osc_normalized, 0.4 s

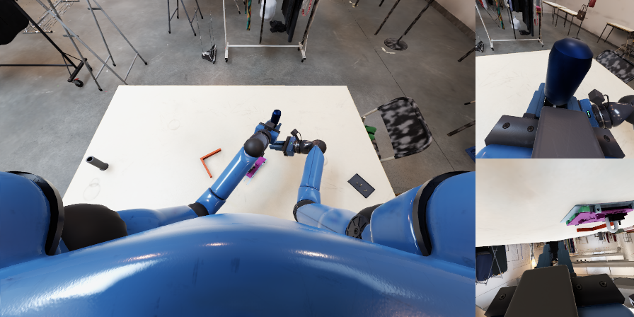R 547 -191 80, 36 79 -50, -91 42 0, 16. L 566 -171 235, 79 -50 -37, -53 -85 0, 35. Base. Head 0 63. Camera 94 -1 821, 45 0 -89, 0 -100 0

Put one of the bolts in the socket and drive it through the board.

[-0.210, 0.336, -0.065, -0.044, 0.014, 0.512, 0.80, -0.476, 0.251, 0.025, 0.034, 0.073, -0.381, 0.99, 0.000, 0.000, 0.000, 0.000, 0.000]
